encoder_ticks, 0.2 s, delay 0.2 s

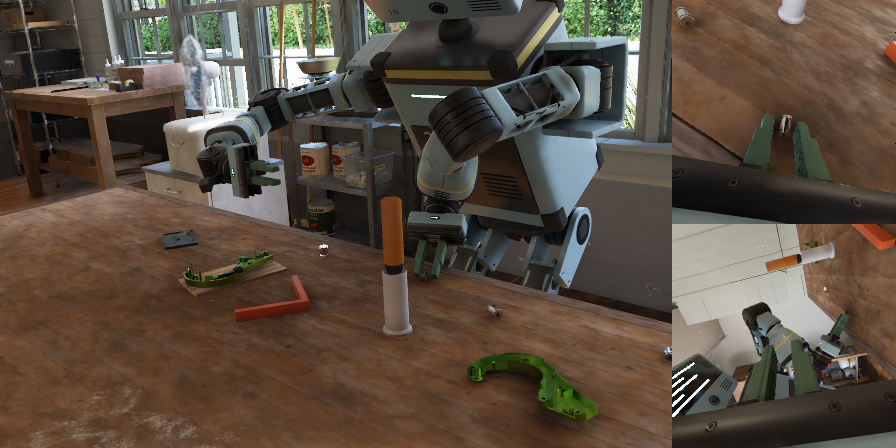R joints 89 72 -76 101 -5 62 -16, 461 -229 948, -1 100 0, 0 0 -100, 17. L joints 120 -3 -131 131 -133 109 165, 363 91 776, 72 28 -64, 37 -93 0, 23. Torso joints 360. Base. Camera 1318 863 1264, -65 -70 -30, -71 70 -7
3059,2862,1185,3195,1990,2748,1869,17,3418,2017,562,3542,538,3287,3923,23,360,0,0,2048

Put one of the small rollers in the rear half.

3060,2862,1185,3195,1989,2748,1870,17,3418,2017,562,3542,538,3287,3923,0,360,0,0,2048
